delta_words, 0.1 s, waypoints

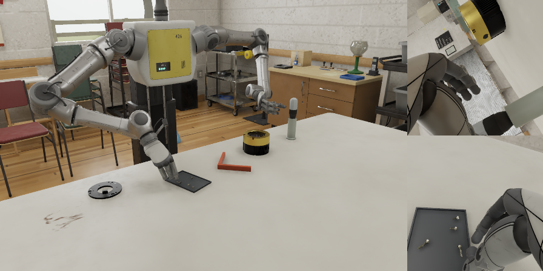R -116 552 1068, 31 94 14, 41 0 -91, 0, tips 18 40 123, 19 62 124, 7 47 80, -11 43 71. L 362 445 1558, 80 13 -58, 59 0 81, 61, tips 12 -12 134, 25 -90 135, 7 -90 135, -12 -91 132. Base. Camera 583, -1 35 94, 100 2 0

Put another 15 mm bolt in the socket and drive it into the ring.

R right 0 tipleft 1t500500500i500499500m500500500r500500500 L right 21 near 14 ccw 1 open 1t500500500i500500500m500500500r500500500 B500501500
